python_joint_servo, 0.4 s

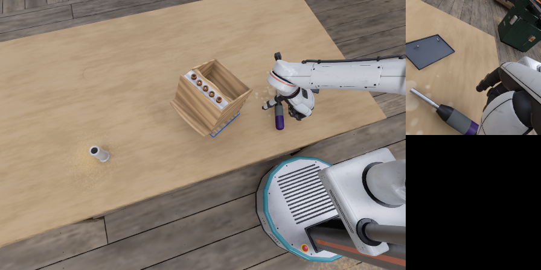R joints -40 24 102 -48 98 128, 470 224 72, 9 6 -99, -34 -94 -8, 100, tips 21 -16 175, 21 149 176, 8 62 106, -14 58 97, -30 55 85. Torso joints 415. Base. Camera 198 706 838, 32 -14 -94, -32 -95 3
arm.servo_j([-0.692, 0.419, 1.783, -0.844, 1.702, 2.241])
arm.gripper.move(0.100)
arm.move_thumb(0.021, -0.016, 0.175)
arm.move_index(0.021, 0.149, 0.176)
arm.move_middle(0.008, 0.062, 0.106)
arm.move_ring(-0.014, 0.058, 0.097)
arm.move_little(-0.030, 0.055, 0.085)
torso.move(0.415)
base.move(0.000, 0.000, 0.000)

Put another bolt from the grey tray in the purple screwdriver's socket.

arm.servo_j([-0.670, 0.426, 1.765, -0.845, 1.723, 2.241])
arm.gripper.move(0.079)
arm.move_thumb(0.021, -0.002, 0.176)
arm.move_index(0.021, 0.130, 0.178)
arm.move_ring(-0.014, 0.058, 0.095)
